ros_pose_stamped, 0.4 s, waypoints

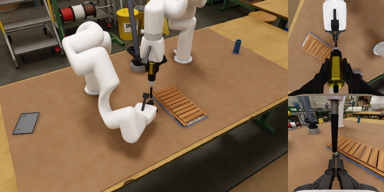R 433 -176 88, -63 75 -18, 77 64 0, 2. L 420 -159 295, -2 -1 -100, -78 -63 2, 33. Camera 1214 -668 900, -67 39 -64, 51 86 -1
right_pose: {position: {x: 0.4332, y: -0.1759, z: 0.0879}, orientation: {x: -0.326, y: -0.697, z: -0.269, w: 0.580}}
right_gripper: {position: 0.0019}
left_pose: {position: {x: 0.4201, y: -0.1593, z: 0.2948}, orientation: {x: 0.902, y: -0.431, z: -0.007, w: 0.007}}
left_gripper: {position: 0.0333}

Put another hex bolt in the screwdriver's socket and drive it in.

right_pose: {position: {x: 0.4324, y: -0.1789, z: 0.0957}, orientation: {x: -0.326, y: -0.697, z: -0.269, w: 0.579}}
right_gripper: {position: 0.0000}
left_pose: {position: {x: 0.4202, y: -0.1593, z: 0.2962}, orientation: {x: 0.902, y: -0.431, z: -0.007, w: 0.007}}
left_gripper: {position: 0.0000}
